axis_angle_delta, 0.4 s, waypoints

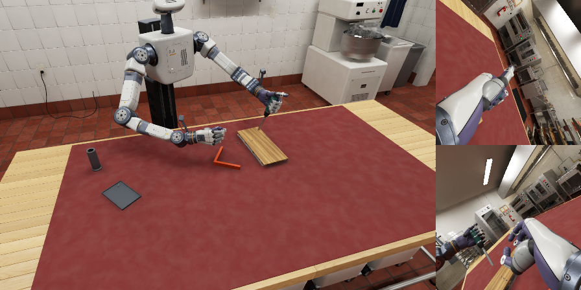R 656 -165 153, 25 97 -1, 92 -23 33, 6, tips 18 32 107, 18 62 107, 6 43 74, -10 40 66, -21 39 60. L 796 11 261, 55 -84 4, -82 -53 23, 0, tips 66 -95 79, 22 -45 77, 5 -42 76, -11 -39 75, -29 -45 76. Base. Camera 1376 -936 833, -57 57 -59, 71 70 0

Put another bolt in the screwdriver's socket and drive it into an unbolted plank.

right position: -0.1 0.1 -0.1; rotation: 1.00 0.08 -0.04 0.2; gripper: 0.5; thumb: 0.0 0.0 0.0; index: 0.0 0.0 0.0; middle: 0.0 0.0 0.0; ring: 0.0 0.0 0.0; little: 0.0 0.0 0.0
left position: -3.2 -1.7 4.5; rotation: 0.54 -0.84 -0.02 14.0; thumb: -0.2 -0.1 0.0; index: 0.0 -0.1 -0.3; middle: 0.0 -0.1 -0.5; ring: 0.0 0.0 -0.4; little: 0.0 0.0 -0.1
base: 0.0 -0.1 0.0
